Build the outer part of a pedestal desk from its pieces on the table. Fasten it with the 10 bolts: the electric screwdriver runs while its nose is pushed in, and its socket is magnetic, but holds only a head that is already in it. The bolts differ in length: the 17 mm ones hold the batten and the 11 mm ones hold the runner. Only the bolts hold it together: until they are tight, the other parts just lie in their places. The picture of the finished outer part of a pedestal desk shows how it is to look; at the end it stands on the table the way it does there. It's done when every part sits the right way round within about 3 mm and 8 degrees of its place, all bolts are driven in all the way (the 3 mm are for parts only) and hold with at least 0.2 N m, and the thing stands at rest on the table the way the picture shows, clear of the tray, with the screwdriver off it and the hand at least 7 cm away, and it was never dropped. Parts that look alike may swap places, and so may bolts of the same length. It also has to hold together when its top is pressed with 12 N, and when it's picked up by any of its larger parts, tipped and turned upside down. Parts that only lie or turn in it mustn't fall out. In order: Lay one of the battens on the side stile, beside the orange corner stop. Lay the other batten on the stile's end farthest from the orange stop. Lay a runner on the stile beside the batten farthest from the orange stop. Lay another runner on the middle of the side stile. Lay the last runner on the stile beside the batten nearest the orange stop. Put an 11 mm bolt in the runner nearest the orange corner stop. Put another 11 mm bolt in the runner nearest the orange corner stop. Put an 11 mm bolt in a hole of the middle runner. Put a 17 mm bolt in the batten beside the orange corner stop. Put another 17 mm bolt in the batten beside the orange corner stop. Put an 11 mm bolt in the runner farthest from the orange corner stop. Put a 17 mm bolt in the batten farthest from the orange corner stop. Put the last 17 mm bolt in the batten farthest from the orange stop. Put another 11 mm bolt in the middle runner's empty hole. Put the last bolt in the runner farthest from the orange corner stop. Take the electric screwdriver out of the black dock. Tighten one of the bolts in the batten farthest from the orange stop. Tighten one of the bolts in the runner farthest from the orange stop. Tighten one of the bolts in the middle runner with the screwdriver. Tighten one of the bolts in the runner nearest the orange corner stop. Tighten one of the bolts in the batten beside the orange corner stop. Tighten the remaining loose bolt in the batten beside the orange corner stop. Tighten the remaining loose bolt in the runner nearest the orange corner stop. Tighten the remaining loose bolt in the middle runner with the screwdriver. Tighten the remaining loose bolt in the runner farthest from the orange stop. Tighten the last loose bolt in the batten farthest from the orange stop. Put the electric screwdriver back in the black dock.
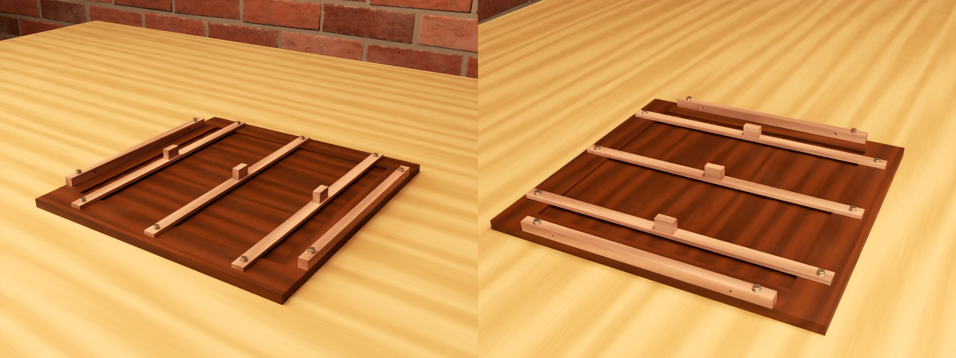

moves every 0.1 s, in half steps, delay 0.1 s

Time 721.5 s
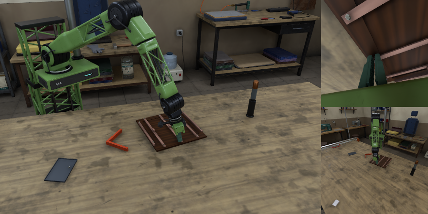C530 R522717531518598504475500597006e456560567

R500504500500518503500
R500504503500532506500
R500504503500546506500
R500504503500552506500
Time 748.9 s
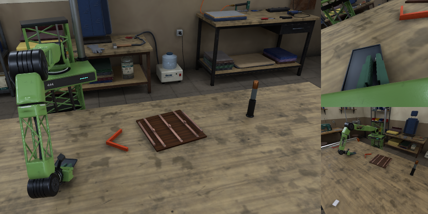C530 R388715489506540592600501493011e369594493

R499480493500506500511
R501476492499510498500
R499480490500510500504
R498486491500508500500
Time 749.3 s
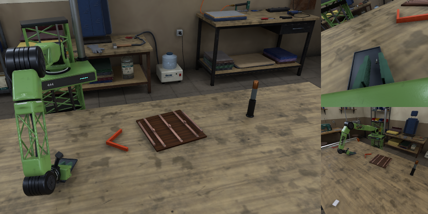C530 R388711487511540591599500488026e367590493

R500492494500506500500
R500496497
hold
hold
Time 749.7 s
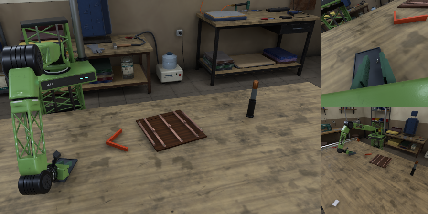C530 R388709486514540591599501484026e365589493

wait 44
R501502502500500500495
R501508504500502500500
R502514509500506500488
R504520510500508500500
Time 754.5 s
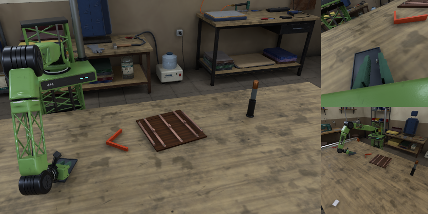C530 R388710486514540590599501484022e365589493

R504522510500506500500
R504520507500504500497
R501514504
R500510503500502500500
